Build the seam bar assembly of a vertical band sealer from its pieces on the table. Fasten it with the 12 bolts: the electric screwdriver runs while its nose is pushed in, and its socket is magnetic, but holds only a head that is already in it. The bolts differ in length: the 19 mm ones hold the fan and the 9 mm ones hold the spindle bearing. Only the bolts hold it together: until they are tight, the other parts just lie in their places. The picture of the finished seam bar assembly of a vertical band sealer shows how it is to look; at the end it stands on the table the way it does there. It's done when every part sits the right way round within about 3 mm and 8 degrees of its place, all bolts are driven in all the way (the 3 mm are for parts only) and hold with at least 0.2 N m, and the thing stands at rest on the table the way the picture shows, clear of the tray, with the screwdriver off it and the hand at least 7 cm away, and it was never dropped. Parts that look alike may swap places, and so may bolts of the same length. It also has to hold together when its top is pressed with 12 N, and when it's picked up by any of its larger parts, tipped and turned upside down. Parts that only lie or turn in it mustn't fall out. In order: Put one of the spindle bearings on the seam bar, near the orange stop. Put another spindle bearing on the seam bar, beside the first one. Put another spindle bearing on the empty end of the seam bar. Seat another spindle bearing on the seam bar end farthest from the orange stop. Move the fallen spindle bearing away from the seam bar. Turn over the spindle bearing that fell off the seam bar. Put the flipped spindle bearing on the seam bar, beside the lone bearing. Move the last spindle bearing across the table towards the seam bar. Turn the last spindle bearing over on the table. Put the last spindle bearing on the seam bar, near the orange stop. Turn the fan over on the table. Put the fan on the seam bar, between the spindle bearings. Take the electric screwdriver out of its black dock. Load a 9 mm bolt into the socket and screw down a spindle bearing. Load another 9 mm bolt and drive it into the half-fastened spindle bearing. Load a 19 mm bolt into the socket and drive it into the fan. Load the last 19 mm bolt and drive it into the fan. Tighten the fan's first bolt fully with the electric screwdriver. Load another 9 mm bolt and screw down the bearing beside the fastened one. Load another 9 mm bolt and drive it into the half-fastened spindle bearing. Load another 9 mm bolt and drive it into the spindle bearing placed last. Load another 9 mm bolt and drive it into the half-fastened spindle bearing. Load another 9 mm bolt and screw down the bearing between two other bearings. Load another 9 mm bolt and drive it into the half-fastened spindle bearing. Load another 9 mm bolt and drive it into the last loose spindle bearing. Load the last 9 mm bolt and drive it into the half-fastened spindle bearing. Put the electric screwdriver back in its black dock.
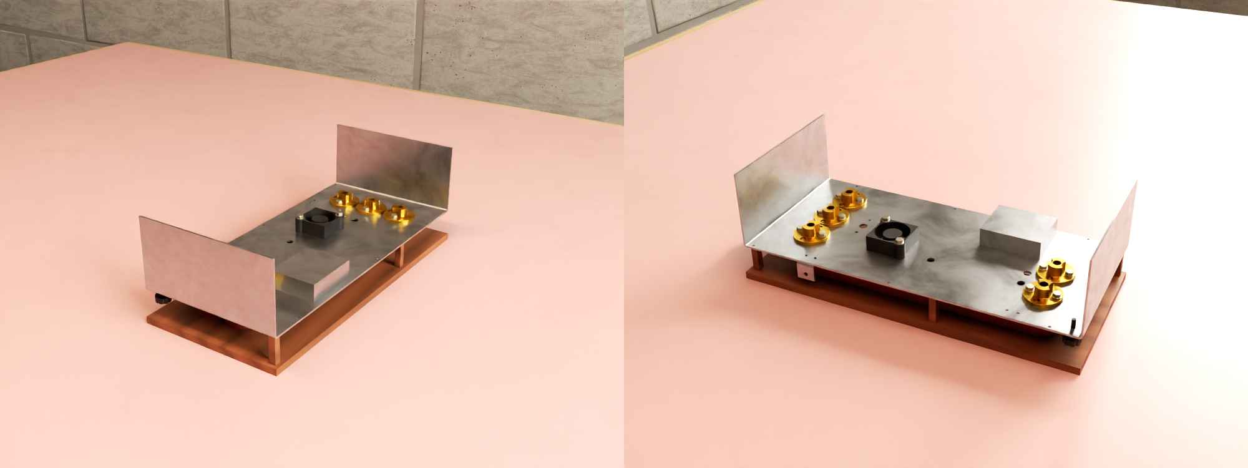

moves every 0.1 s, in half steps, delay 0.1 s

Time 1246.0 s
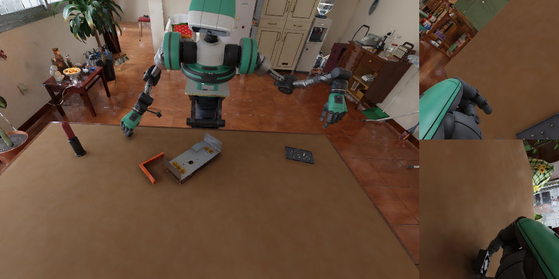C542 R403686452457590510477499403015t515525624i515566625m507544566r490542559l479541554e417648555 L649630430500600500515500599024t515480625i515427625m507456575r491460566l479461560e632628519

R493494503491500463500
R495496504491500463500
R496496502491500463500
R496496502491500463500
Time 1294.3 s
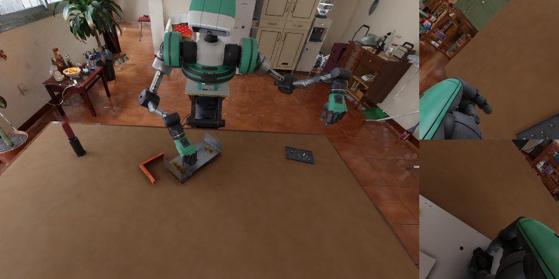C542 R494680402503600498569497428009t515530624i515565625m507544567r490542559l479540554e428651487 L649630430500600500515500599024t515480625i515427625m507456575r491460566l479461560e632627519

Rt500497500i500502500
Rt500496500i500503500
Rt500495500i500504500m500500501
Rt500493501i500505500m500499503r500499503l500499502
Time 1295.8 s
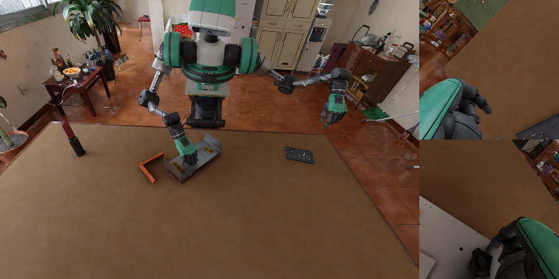C542 R494679402503600498569497428023t515521625i515573625m507544574r490541566l478539560e428651487 L649630430500600500515500599024t515480625i515427625m507456575r491460566l479461560e632628519

R503460499
R503470499
R500486500
hold
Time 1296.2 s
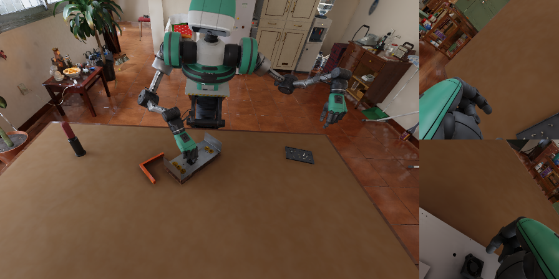C542 R494673402503600498569496428023t515521625i515573625m507544574r490541566l478539560e428649485 L649630430500600500515500599024t515480625i515427625m507456575r491460566l479461560e632627519

hold
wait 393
Rt502500500
Rt521510499i501504498m499501505r500500502
Rt545530489i504504491m498508517r500501511l499500505
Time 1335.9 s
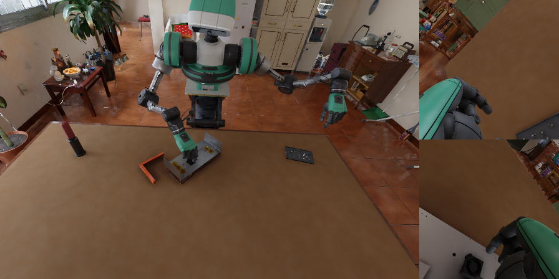C542 R494672402503600498569496428023t517521625i515573625m507544574r490541566l478539560e428649485 L649630430500600500515500599024t515480625i515427625m507456575r491460566l479461560e632627519

Rt549550473i505505484m498526530r498512525l496506515
Rt526561459i504503485m500535528r497528533l492519526
Rt505545467i503504492m500530517r498529524l493526523
Rt496525479i503503496r499523512l494518513
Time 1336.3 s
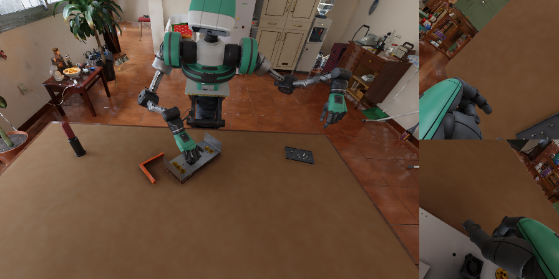C542 R494672402503600498569496428000t571580592i521578608m505573608r487559598l475552582e428649485 L649630430500600500515500599024t515480625i515427625m507456575r491460566l479461560e632627519

Rt496509494i502502497m500506502r500513505l495509505
Rt497503499r500507502l497505502
Rt497501501l498504501
Rt499501499m500501500
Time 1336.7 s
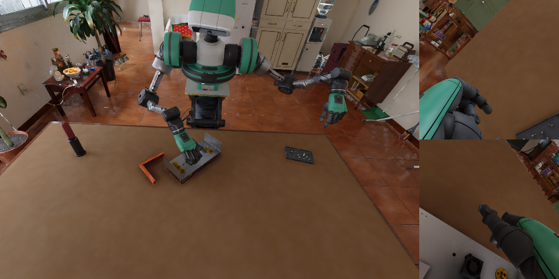C542 R494672402503600498569496428000t565595581i523580605m505583611r487577606l468567591e428649485 L649630430500600500515500599024t515480625i515427625m507456575r491460566l479461560e632627519

hold
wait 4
R497496501498502499500
R490480501498504496500
R474464502496508492500
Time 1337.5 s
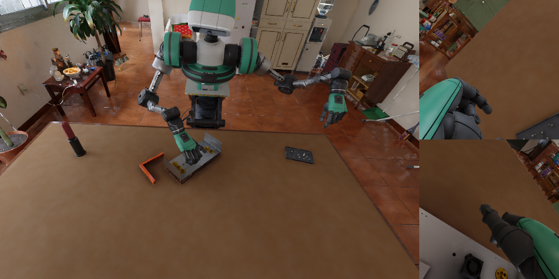C542 R494672402503600498569496428000t565596580i523580605m505584611r487578606l468569591e428649485 L649630430500600500515500599024t515480625i515427625m507456575r491460566l479461560e632627519

R450460503491516484500
R431468507486522478500
R421474510483526475500
R420476509483526475500e461514577
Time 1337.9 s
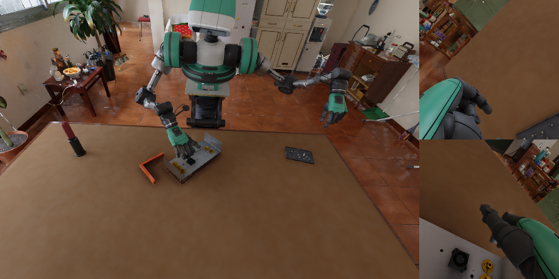C542 R486665402513599491560485421000t565596580i523580605m505584611r487578606l468569591e421650491 L649630430500600500515500599024t515480625i515427625m507456575r491460566l479461560e632627519

R420478509485526476500
R420478509486526474500
R417476510486526474500
R417476510483526475500
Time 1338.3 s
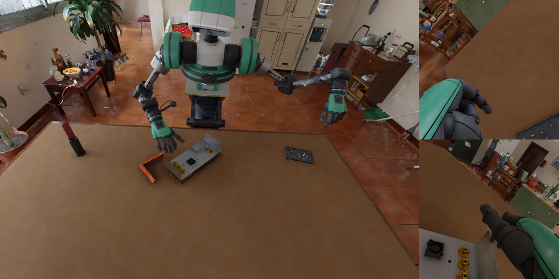C542 R470660403527593477541467415000t565596580i523580605m505584611r487578606l468569591e414652507 L649630430500600500515500599024t515480625i515427625m507456575r491460566l479461560e632628519

R417478512485526476500
R419480513485526476500
R422482513485524476500e513512567
R421486515483524475500
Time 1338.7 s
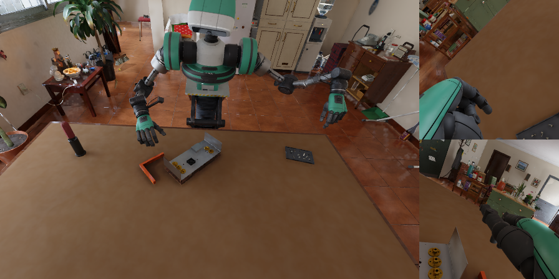C542 R456656405536585463521454414000t565596580i523580605m505584611r487578606l468569591e411653522 L649630430500600500515500599024t515480625i515427625m507456575r491460566l479461560e632628519

R422486516483526475500
R421486517485526476500
R424486517485526476500
R424488517486526474500
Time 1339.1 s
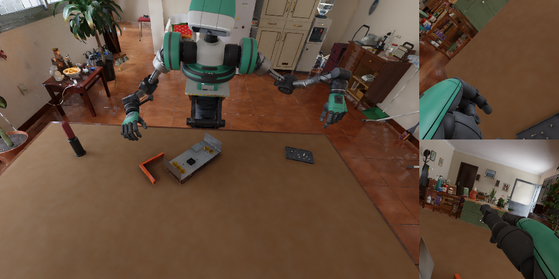C542 R440652407543573447496443418000t565596580i523580605m505584611r487578606l468569591e416655534 L649630430500600500515500599024t515480625i515427625m507456575r491460566l479461560e632628519

R425488520486526474500
R425490520483526475500
R425492520483526475500
R423492518483526475500
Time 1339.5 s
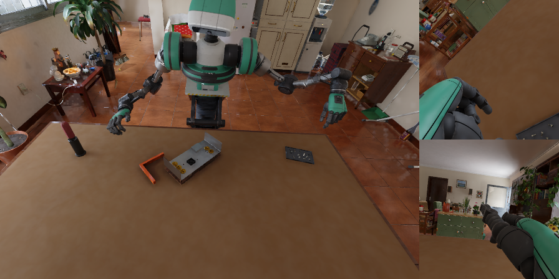C542 R425648410544559432471438427000t565596580i523580605m505584611r487578606l468569591e421656542 L649630430500600500515500599024t515480625i515427625m507456575r491460566l479461560e632628519

R422492516485526476500
R422494516485526476500
R426496518483526475500
R429498520483526475500
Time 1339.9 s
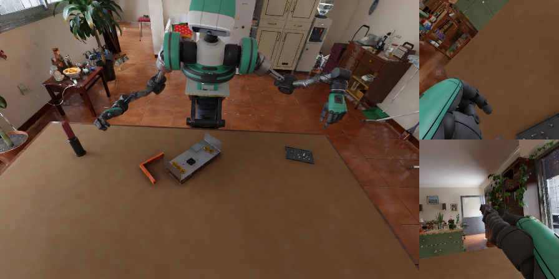C542 R409646413539543419448437441000t565596580i523580605m505584611r487578606l468569591e426658545 L649630430500600500515500599024t515480625i515427625m507456575r491460566l479461560e632628519

R430500518483526475500
R428500517483526475500
R430504516486526474500
R430506516486526474500e522510486
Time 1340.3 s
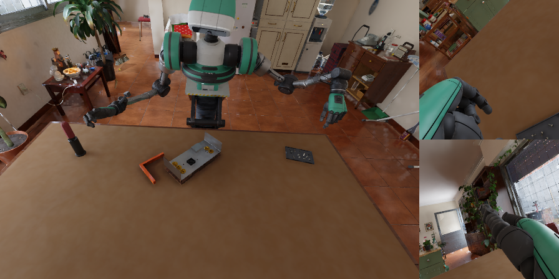C542 R392645416529525408426444462000t565596580i523580605m505584611r487578606l468569591e434662543 L649630430500600500515500599024t515480625i515427625m507456575r491460566l479461560e632628519

R431506517483526475500e520510480
R433506518483526475500
R434506516485526476500
R437506516485526476500
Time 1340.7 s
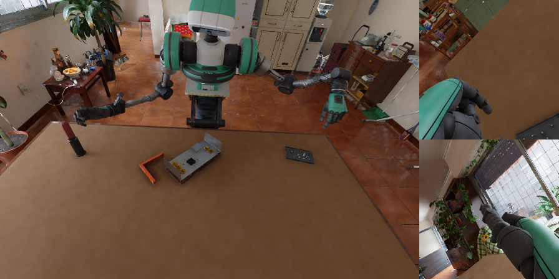C542 R377646420515511402412456482000t565596580i523580605m505584611r487578606l468569591e439664539 L649630430500600500515500599024t515480625i515427625m507456575r491460566l479461560e632627519

R438506517483526475500
R438506517483528475500
R440506515484526473500e479496496
R440506515486526474500
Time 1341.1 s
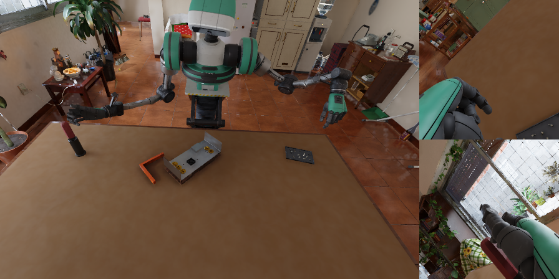C542 R364647423498499400404471502000t565596580i523580605m505584611r487578606l468569591e442666533 L649630430500600500515500599024t515480625i515427625m507456575r491460566l479461560e632628519

R440506515485526476500
R446506512486524478500e476496489
R467504507492514487500
hold
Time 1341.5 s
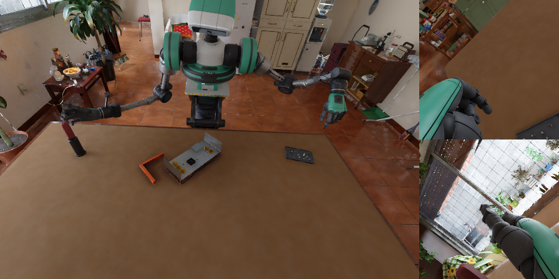C542 R353647425482491402403488519000t565596580i523580605m505584611r487578606l468569591e437665532 L649630430500600500515500599024t515480625i515427625m507456575r491460566l479461560e632628519

hold
hold
hold
hold
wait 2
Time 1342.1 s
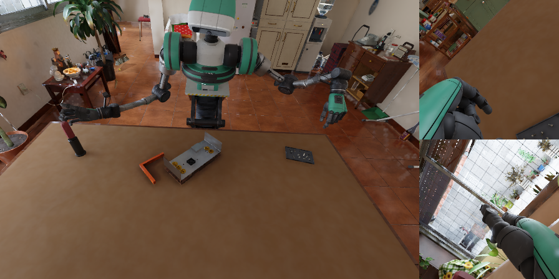C542 R350648426478490403403491523000t565596580i523580605m505584611r487578606l468569591e435664532 L649630430500600500515500599024t515480625i515427625m507456575r491460566l479461560e632628519

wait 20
R499498497
R493496474
R485492450
R483488431
R487490426
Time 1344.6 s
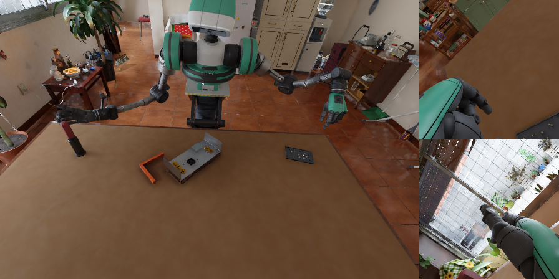C542 R348647419478489403403491523000t565596580i523580605m505584611r487578606l468569591e433664528 L649630430500600500515500599024t515480625i515427625m507456575r491460566l479461560e632628519

R498492434
R512496446
R528498458
R535500466
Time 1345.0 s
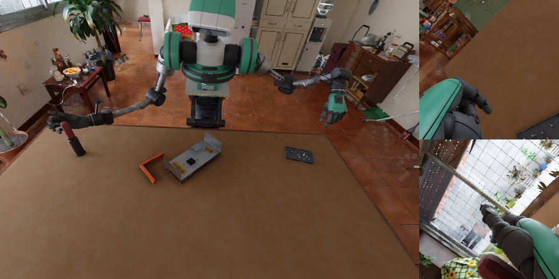C542 R349645407478489403403491523000t565596580i523580605m505584611r487578606l468569591e430663517 L649630430500600500515500599024t515480625i515427625m507456575r491460566l479461560e632628519

R535500476
R533502483i499492497m500491496r500492496l501494497
R523502491499500497500i499487493m500486492r500487492l502489493
Ri499488492m500486492r500487492l502490493
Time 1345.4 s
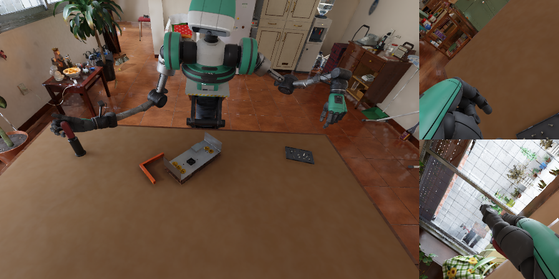C542 R355646402478490403403492523000t565596580i523575603m505578609r487573603l469565589e433663514 L649630430500600500515500599024t515480625i515427625m507456575r491460566l479461560e632628519

Ri500489491m500488491r501489491l500501501
Ri500491491m500489490r501490490l499504503
Ri500492490m500491489r500492489
Ri500499499m500493489r500493489
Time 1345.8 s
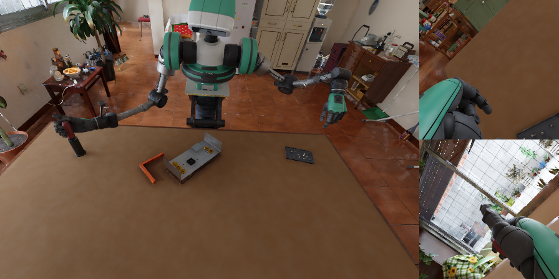C542 R356646402478490403403492523000t565596580i522561591m505562595r488557590l469564588e434664513 L649630430500600500515500599024t515480625i515427625m507456575r491460566l479461560e632628519

Ri500501502m500494489r500500501
Rm500493488r500502503
Rt499500500i500499499m500499499r500499499l500497498
Rt498501500m500499499r500499498
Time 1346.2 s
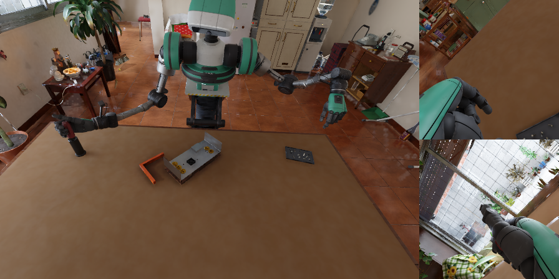C542 R356646402478490403403492523000t565596580i522561591m505553584r488556588l469564589e434664513 L649630430500600500515500599024t515480625i515427625m507456575r491460566l479461560e632628519

Rt497501500i500498498m500499498r500499498l501497498
Rt496502500i500498497m500499498r500499498l501497498
Ri500498497m500499497r500498497l501497498
Rt497501499i500498497l500497498
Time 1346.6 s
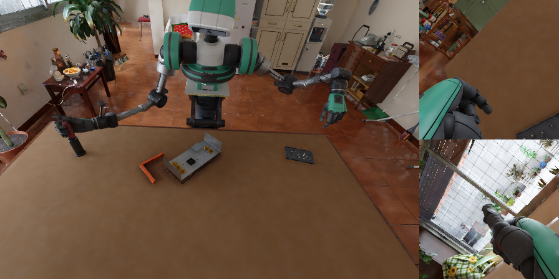C542 R356646402478490403403492523000t561598579i522559588m505553584r487554585l469561586e434664514 L649630430500600500515500599024t515480625i515427625m507456575r491460566l479461560e632628519

Rm500499497
Rt498501499i500498497r500499497l500497498
R502496501t496501499i500498497m500499497r500498497l501497498
R500492500i500498497m500499497l501497498
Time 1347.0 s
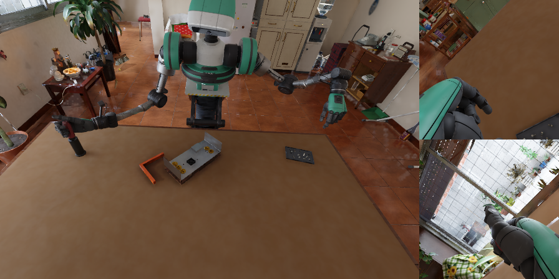C542 R355646402478490403403492523000t558599578i522557586m505552583r488552583l469559584e433663514 L649630430500600500515500599024t515480625i515427625m507456575r491460566l479461560e632628519

R498488499i500498497m500499497r500499497l500499499
R497480498t499501500i500498497m500499497r500499497l500499499
R497472498i500498497m500499497r500499497l500499499
R495466497m500499497r500499497
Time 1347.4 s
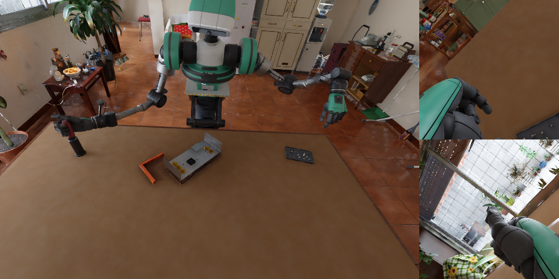C542 R355644401478490403403492523000t555600578i522555584m505549581r488549581l470558583e433663513 L649630430500600500515500599024t515480625i515427625m507456575r491460566l479461560e632628519

R494458498t501500500i500498497m500499497r500499497
R492448497t503499501m500499497r500499497l500499499
R494438498t506497501m500499497r500499497
R496428499t507497501i500498497m500499497l500499499
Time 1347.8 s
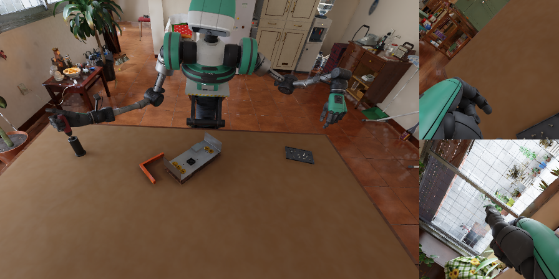C542 R354635401477490403403493523000t558599579i522553583m505547579r488547578l470557582e428662514 L649630430500600500515500599024t515480625i515427625m507456575r491460566l479461560e632628519

R496422499t505497501m500499497r500499497
R496424499m500499497l500499499
R496434499i500499497m500499497r500499497
R498446499i500499497m500499497l500499499e477484492
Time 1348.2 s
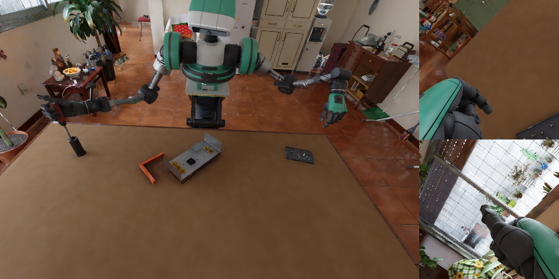C542 R353620401477489403403493523000t564595580i522551582m505545577r488545577l470556581e419657514 L649630430500600500515500599024t515480625i515427625m507456575r491460566l479461560e632628519

R501462498i500499497m500499497r500499497
R501474498i500499497m500499496l500499499
R500486500i500499497r500499497
Ri500499497
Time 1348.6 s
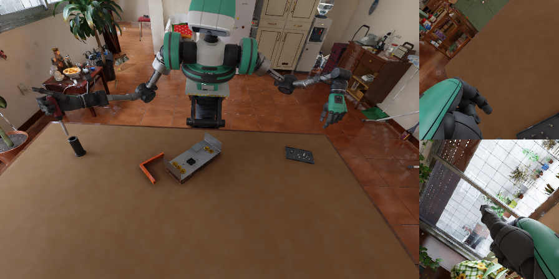C542 R353614400477489403403493523000t564595580i522549580m505543575r488543575l470556580e416655513 L649630430500600500515500599024t515480625i515427625m507456575r491460566l479461560e632628519

Ri500499497m500500496r500499497l501499499
Ri500499497
Ri500499497m500500496
Ri500499497m500500496r500500497l500499499
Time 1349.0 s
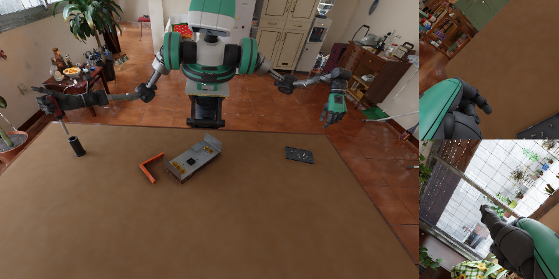C542 R353613400477489403403493523000t565595580i522547579m505541573r488541573l470555579e416655513 L649630430500600500515500599024t515480625i515427625m507456575r491460566l479461560e632628519

R500500500503500499500
Ri500499497m500500496r500500497l500499499
Rr500500497l500499499
Ri500499497m500500496
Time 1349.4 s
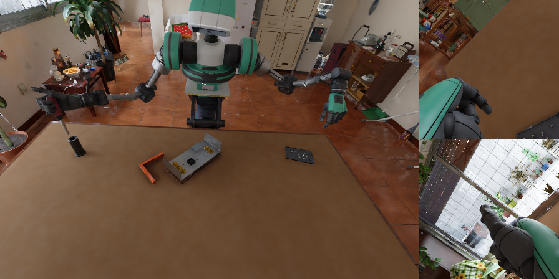C542 R353614400477490403403493523000t565595580i522546578m505540572r488540572l470554578e415654513 L649630430500600500515500599024t515480625i515427625m507456575r491460566l479461560e632628519

Ri500499497r500500497l500499499
Rm500500496
Ri500499497r500500497l500499499
Rm500500496r500500497
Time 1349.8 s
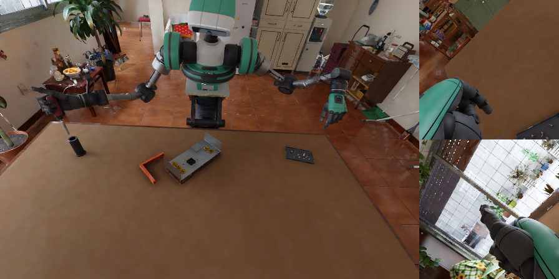C542 R353614400477490403403493523000t565595580i522545577m505539571r488540571l470553578e415654513 L649630430500600500515500599024t515480625i515427625m507456575r491460566l479461560e632628519

Ri500499497l500499499
Rm500500496r500500497
Ri500499496l500499499
Rr500500497
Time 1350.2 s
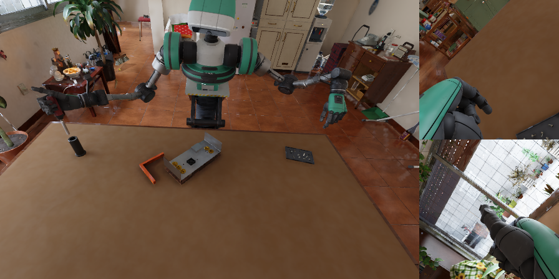C542 R353613400477490403403493523000t565595580i522544577m505539570r488539570l470552577e415654513 L649630430500600500515500599024t515480625i515427625m507456575r491460566l479461560e632628519

Rm500500496l500499499
Rr500500497
hold
Rm500500496r500500497
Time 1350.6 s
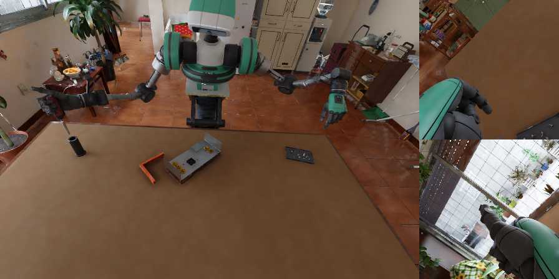C542 R353613400477490403403493523000t566595580i522544576m505538569r488538569l470551576e415654513 L649630430500600500515500599024t515480625i515427625m507456575r491460566l479461560e632628519

Rl500499499
hold
Rm500500496r500500497
hold
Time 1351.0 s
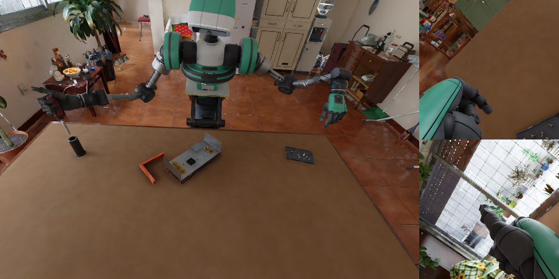C542 R353613400477490403403493523000t566595580i522544576m505537568r488538569l470550576e415654513 L649630430500600500515500599024t515480625i515427625m507456575r491460566l479461560e632628519

hold
Rm500501496r500500497l501499499
hold
hold
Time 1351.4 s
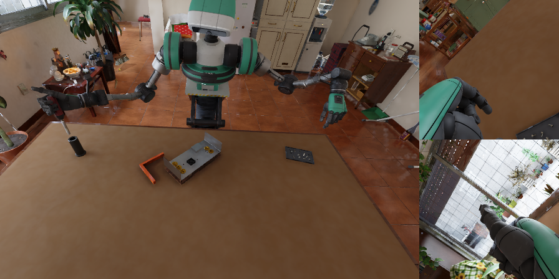C542 R353613400477490403403493523000t566595580i522543576m505537568r489537568l471550576e415654513 L649630430500600500515500599024t515480625i515427625m507456575r491460566l479461560e632628519

Rr500500497l500499499
hold
Ri500500496
Rl500499499
Rr500500497
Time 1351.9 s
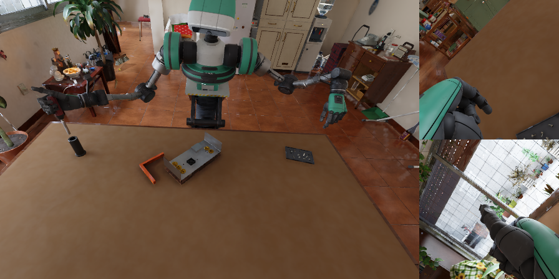C542 R353613400477490403403493523000t566595580i522543576m505537568r489537568l471549576e415654513 L649630430500600500515500599024t515480625i515427625m507456575r491460566l479461560e632628519

Ri500500496m500501496
Rl500499499
Rr500500497
Ri500500496m500501496
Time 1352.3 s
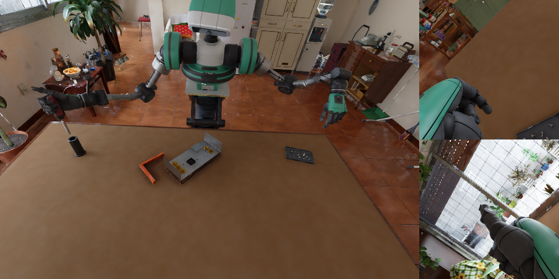C542 R353613400477490403403493523000t566595580i522543575m505537567r489537568l471548575e415654513 L649630430500600500515500599024t515480625i515427625m507456575r491460566l479461560e632628519

hold
Rr500500497l500499499
hold
Ri500500496m500501496
